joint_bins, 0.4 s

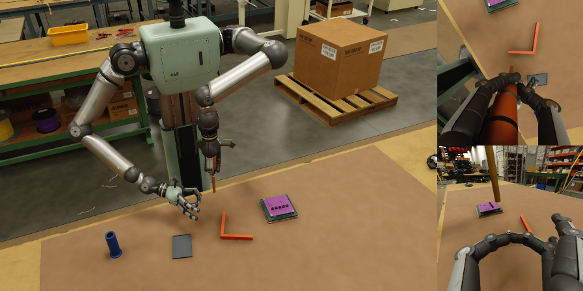R joints 5 48 -60 95 5 20 115, 445 -78 119, 54 81 -21, 84 -54 8, 0, tips 0 -8 128, 23 78 145, 0 5 130, -23 78 145. L joints 101 7 -110 102 -70 7 -23, 449 -18 281, -1 1 -100, 89 -46 -1, 22, tips 0 18 145, 23 8 141, 0 -22 147, -23 7 141. Torso joints 875. Base. Camera 1501 -323 1190, -77 25 -59, 34 94 -5

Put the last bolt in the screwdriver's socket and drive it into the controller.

117 111 133 111 142 161 135 0 128 128 128 128 128 128 128 128 128 128 128 128 124 102 130 104 127 144 107 14 128 128 128 128 128 128 128 128 128 128 128 128 128 128 128 128
